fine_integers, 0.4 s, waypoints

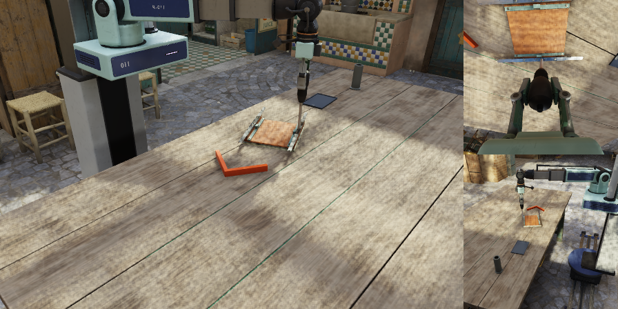R 650 266 203, 0 0 -100, -41 91 0, 37. Base. Camera 1292 -750 610, -60 63 -50, 73 68 0
64991,26581,20300,-6519,30695,-56,3711,0,0,0

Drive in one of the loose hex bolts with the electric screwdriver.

64970,26429,20305,-6532,30697,-58,4,0,-11,0
